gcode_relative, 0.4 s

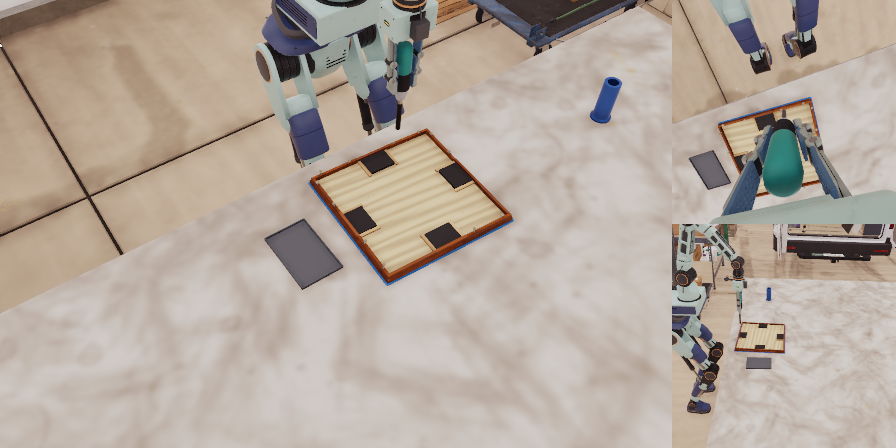R 361 -71 198, -1 0 -100, 7 100 0, 35. Base. Camera 1214 -796 1099, -53 34 -78, 56 83 -1

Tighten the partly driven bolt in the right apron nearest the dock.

G91 G1 X3.5 Y50.9 Z-19.4 A0.2 B-0.2 C-1.3 S0.2
